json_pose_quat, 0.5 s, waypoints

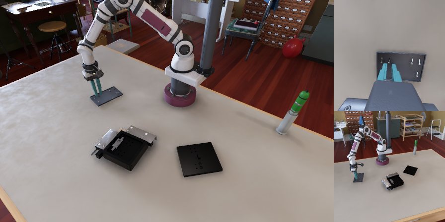R 268 -334 34, 0 0 -100, -97 23 0, 12. Camera 693 424 652, -59 -43 -68, -60 80 1
{"arm": {"position": [0.268, -0.334, 0.034], "rotation": [0.000, 0.620, -0.784, 0.001], "gripper": 0.012}}

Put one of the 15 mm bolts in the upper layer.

{"arm": {"position": [0.269, -0.333, 0.016]}}
